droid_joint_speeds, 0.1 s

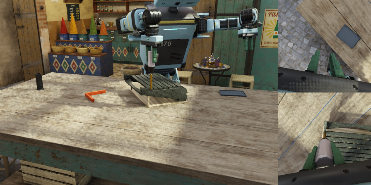R joints 124 31 -83 51 88 -101 86, 656 -327 255, 1 -1 -100, -92 -40 0, 33. L joints 129 72 -88 115 88 -89 43, 485 371 254, 26 0 -96, 0 -100 0, 26. Torso joints 397. Base. Camera 1850 -704 498, -92 24 -32, 25 97 -1

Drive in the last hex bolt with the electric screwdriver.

[0.00, 0.00, 0.00, 0.00, 0.00, 0.00, 0.00, 1.00, 0.00, 0.00, 0.00, 0.00, 0.00, 0.00, 0.00, 0.76, 0.000, 0.000, 0.000, 0.00]
